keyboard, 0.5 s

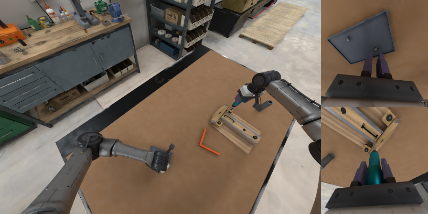R 486 539 364, 0 100 3, -100 0 -1, 34. L -1 724 35, 0 100 0, 63 0 -78, 14. Base. Head 0 60. Camera 767, 0 87 50, 100 0 0

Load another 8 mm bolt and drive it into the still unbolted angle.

R> d1 f4 s1 x34
